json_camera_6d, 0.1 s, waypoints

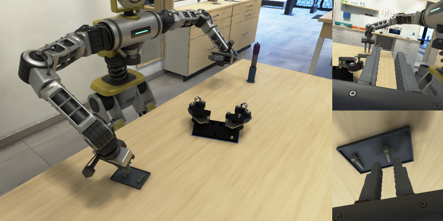R -137 187 842, 20 59 79, -89 -23 40, 18. L 237 -267 1293, -62 15 -77, -77 -29 56, 24. Base. Camera 638, 0 -86 -51
{"right": {"position": [-0.137, 0.187, 0.842], "rotation": [-0.418, 0.776, -0.472, -0.887, -0.235, 0.398], "gripper": 0.018}, "left": {"position": [0.237, -0.267, 1.293], "rotation": [0.138, -0.945, -0.297, -0.775, -0.290, 0.562], "gripper": 0.024}, "base": [0.000, 0.000, 0.000]}

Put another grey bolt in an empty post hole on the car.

{"right": {"position": [-0.138, 0.197, 0.847], "rotation": [-0.411, 0.779, -0.474, -0.889, -0.229, 0.396], "gripper": 0.018}, "left": {"position": [0.237, -0.267, 1.293], "rotation": [0.135, -0.943, -0.303, -0.774, -0.291, 0.562], "gripper": 0.024}, "base": [0.000, 0.000, 0.000]}
